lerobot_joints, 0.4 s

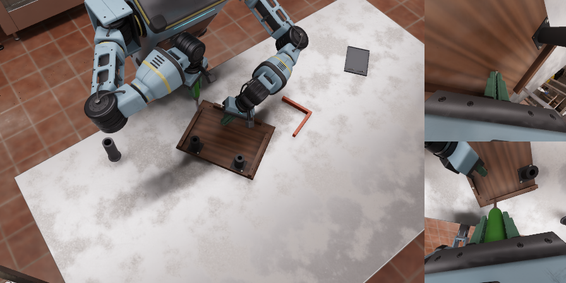R joints 121 37 -77 136 -81 96 -104, 334 -115 947, 1 5 -100, 40 -92 -4, 33. L joints 90 16 -72 94 -96 81 36, 425 -48 790, -27 -41 -87, -51 -71 49, 2. Torso joints 359. Base. Camera 986 -525 1961, -39 29 -88, 59 81 1
{"right_j1.pos": 121.2, "right_j2.pos": 37.0, "right_j3.pos": -76.8, "right_j4.pos": 136.0, "right_j5.pos": -81.3, "right_j6.pos": 96.3, "right_j7.pos": -104.0, "right_grip.pos": 30, "left_j1.pos": 90.4, "left_j2.pos": 16.0, "left_j3.pos": -72.4, "left_j4.pos": 94.4, "left_j5.pos": -95.5, "left_j6.pos": 81.3, "left_j7.pos": 36.1, "left_grip.pos": 1, "t1.pos": 358.9, "forward.pos": 0.0, "left.pos": 0.0, "turn_left.pos": 0.0}

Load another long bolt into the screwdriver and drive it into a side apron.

{"right_j1.pos": 120.8, "right_j2.pos": 38.9, "right_j3.pos": -75.7, "right_j4.pos": 136.0, "right_j5.pos": -81.3, "right_j6.pos": 95.3, "right_j7.pos": -105.7, "right_grip.pos": 0, "left_j1.pos": 89.3, "left_j2.pos": 15.6, "left_j3.pos": -73.8, "left_j4.pos": 93.0, "left_j5.pos": -96.8, "left_j6.pos": 80.7, "left_j7.pos": 35.5, "left_grip.pos": 0, "t1.pos": 358.4, "forward.pos": 0.2, "left.pos": 0.0, "turn_left.pos": 0.0}
